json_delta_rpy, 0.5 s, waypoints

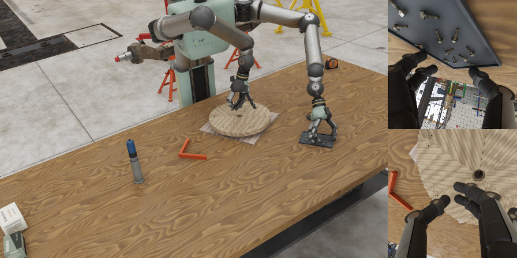R 391 -33 875, -1 -31 -95, 1 95 -31, 6, tips 0 -13 145, 23 11 147, 0 11 146, -23 101 131. L 747 220 788, 62 -22 -75, 13 98 -18, 53, tips 0 37 145, 23 -50 147, 0 -33 146, -23 -99 132. Base. Camera 1795 -853 1801, -78 33 -53, 45 89 -11

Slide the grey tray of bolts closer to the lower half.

{"right": {"position": {"x": -0.6, "y": 0.5, "z": 0.5}, "rotation": {"roll": 0.0, "pitch": -0.1, "yaw": 0.0}, "grip": 0.04, "thumb": {"thumb_x": 0.0, "thumb_y": 0.3, "thumb_z": 0.1}, "index": {"index_x": 0.0, "index_y": -0.3, "index_z": -0.5}, "middle": {"middle_x": 0.0, "middle_y": 0.1, "middle_z": 0.0}, "ring": {"ring_x": 0.0, "ring_y": 2.7, "ring_z": -2.5}}, "left": {"position": {"x": -51.3, "y": 24.2, "z": -5.4}, "rotation": {"roll": 1.0, "pitch": 3.7, "yaw": -0.3}, "grip": 0.23, "thumb": {"thumb_x": 0.0, "thumb_y": -13.0, "thumb_z": -2.2}, "index": {"index_x": 0.0, "index_y": 18.4, "index_z": -1.2}, "middle": {"middle_x": 0.0, "middle_y": 7.0, "middle_z": -0.9}, "ring": {"ring_x": 0.0, "ring_y": 11.5, "ring_z": 8.6}}}
